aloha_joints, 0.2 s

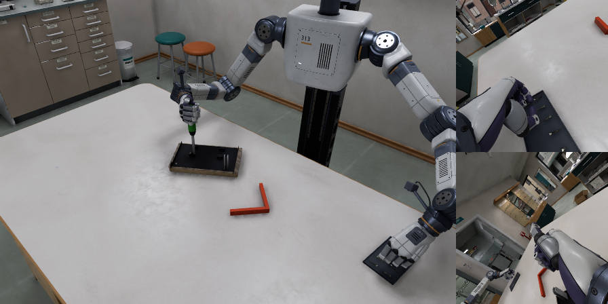R joints 4 30 13 102 109 -58 23, 525 -247 252, 3 100 2, 100 -3 3, 0, tips 54 100 78, 23 34 62, 5 30 66, -11 33 72, -28 43 75. L joints 49 49 -45 49 98 -60 -41, 634 439 38, -10 -22 -97, -91 41 0, 1, tips 17 -35 107, 19 -58 108, 7 -43 74, -10 -40 66, -21 -39 59. Torso joints 681. Base. Camera 1403 373 856, -69 -41 -59, -51 86 0
[0.855, 0.855, -0.779, 0.848, 1.708, -1.043, -0.710, 0.01, 0.017, -0.035, 0.107, 0.019, -0.058, 0.108, 0.007, -0.043, 0.074, -0.010, -0.040, 0.066, -0.021, -0.039, 0.059, 0.078, 0.530, 0.221, 1.772, 1.909, -1.014, 0.398, 0.00, 0.054, 0.100, 0.078, 0.023, 0.034, 0.062, 0.005, 0.030, 0.066, -0.011, 0.033, 0.072, -0.028, 0.043, 0.075, 0.681, 0.000, 0.000, 0.000]

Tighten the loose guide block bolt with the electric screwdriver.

[0.856, 0.854, -0.780, 0.847, 1.707, -1.044, -0.710, 0.01, 0.018, -0.035, 0.107, 0.019, -0.059, 0.108, 0.007, -0.044, 0.074, -0.010, -0.040, 0.066, -0.021, -0.039, 0.059, 0.074, 0.524, 0.220, 1.770, 1.909, -1.014, 0.392, 0.00, 0.054, 0.100, 0.078, 0.022, 0.035, 0.061, 0.005, 0.032, 0.061, -0.011, 0.034, 0.068, -0.029, 0.043, 0.075, 0.680, 0.000, 0.000, 0.000]
